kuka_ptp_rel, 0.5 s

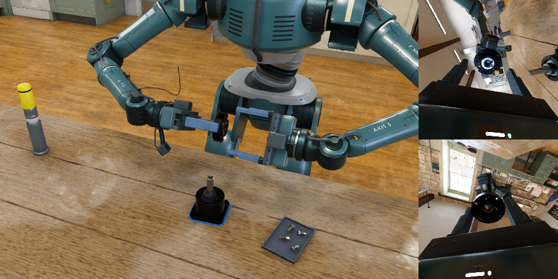R joints 42 46 -64 105 -29 38 -125, 406 -6 200, 0 100 0, -87 0 -50, 68. L joints 57 54 -83 105 -6 40 127, 406 42 200, 0 -100 0, 50 0 -87, 86. Torso joints 375. Base. Camera 1140 262 676, -78 -31 -55, -37 93 1

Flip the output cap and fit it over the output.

R: PTP_REL {A1 0.05, A2 -0.26, A3 -0.07, A4 -0.09, A5 -0.17, A6 -0.15, A7 0.11}
R: GRIP(55.2)
L: PTP_REL {A1 0.07, A2 -0.47, A3 -0.06, A4 -0.03, A5 -0.07, A6 -0.43, A7 0.07}
